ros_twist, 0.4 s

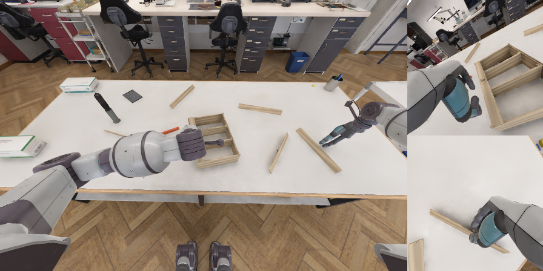R 608 -682 58, -20 62 -75, 24 -72 -66, 17, tips 21 40 153, 30 77 155, 6 77 155. L 519 60 151, 7 1 -100, -95 -30 -7, 10, tips 24 -37 133, 26 -79 136, 9 -55 93. Base. Camera 166 1 713, 59 1 -81, 2 -100 0

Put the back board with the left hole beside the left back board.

right_twist: {linear: {x: 0.141, y: 0.036, z: 0.002}, angular: {x: -0.01, y: 0.00, z: 0.02}}
right_gripper: {position: 0.017}
right_thumb: {thumb_x: 0.000, thumb_y: 0.000, thumb_z: 0.000}
right_index: {index_x: 0.000, index_y: 0.000, index_z: 0.000}
right_middle: {middle_x: 0.000, middle_y: 0.000, middle_z: 0.000}
left_twist: {linear: {x: 0.000, y: 0.000, z: 0.000}, angular: {x: 0.00, y: 0.00, z: 0.00}}
left_gripper: {position: 0.010}
left_thumb: {thumb_x: 0.000, thumb_y: 0.000, thumb_z: 0.000}
left_index: {index_x: 0.000, index_y: 0.000, index_z: 0.000}
left_middle: {middle_x: 0.000, middle_y: 0.000, middle_z: 0.000}
cmd_vel: {linear: {x: 0.000, y: 0.000}, angular: {z: 0.000}}
